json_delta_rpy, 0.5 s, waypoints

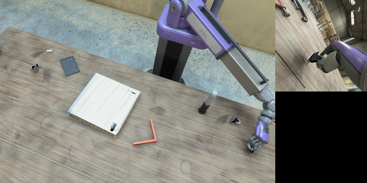R 565 568 70, 38 -32 -87, 92 23 32, 4, tips 14 36 121, 15 76 123, 7 33 70, -8 28 64, -17 31 57. Base. Camera 1111 70 1107, -52 -14 -85, -34 94 5

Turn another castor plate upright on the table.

{"arm": {"position": {"x": 0.8, "y": 1.8, "z": -0.7}, "rotation": {"roll": -16.2, "pitch": 2.6, "yaw": 13.0}, "grip": 0.00, "thumb": {"thumb_x": 2.9, "thumb_y": 20.3, "thumb_z": -8.2}, "index": {"index_x": 2.1, "index_y": -21.9, "index_z": -3.8}, "middle": {"middle_x": 0.0, "middle_y": 0.0, "middle_z": 0.4}, "ring": {"ring_x": -0.1, "ring_y": 0.0, "ring_z": -0.4}, "little": {"little_x": 0.4, "little_y": 0.1, "little_z": 0.5}}}
